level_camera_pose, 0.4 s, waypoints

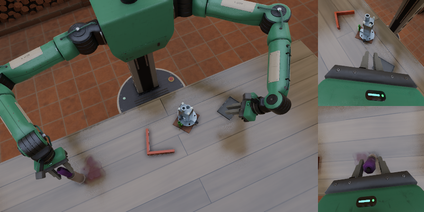R -472 902 176, 16 94 -30, -88 0 -47, 44. L 224 904 434, -67 70 25, 35 0 94, 15. Camera 1062, -8 88 46, 100 9 0
R382725294516594470412500453044 L556726358433570525535500594015

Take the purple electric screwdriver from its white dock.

R382725294516594470412500453000
